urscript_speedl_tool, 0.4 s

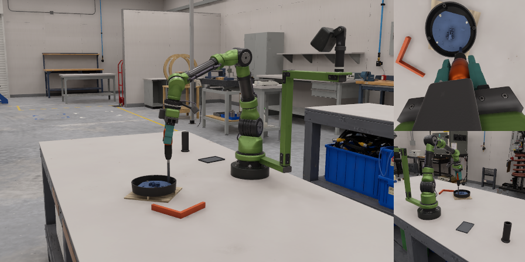R -114 309 1566, -17 99 -3, -15 0 99, 35. Camera 513, 0 17 98, 100 0 0

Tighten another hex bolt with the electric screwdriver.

speedl(in_tool([-0.001, 0.000, 0.009, 0.00, 0.00, 0.00]), a=5)
rq_move(255)
